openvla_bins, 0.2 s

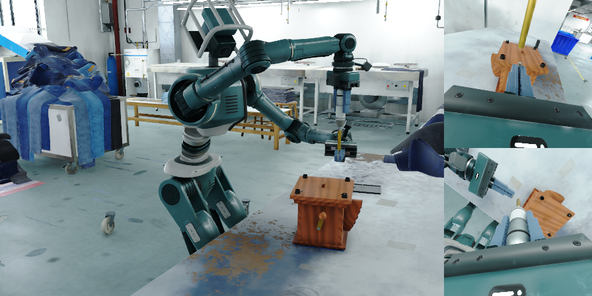R 391 -129 1516, 3 97 25, 43 21 -88, 31. L 397 34 1585, -33 32 -89, -94 -7 33, 2. Base. Camera 623, -2 -97 -24

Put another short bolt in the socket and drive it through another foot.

130 131 140 128 128 128 0 128 128 128 128 128 128 11 128 128 128
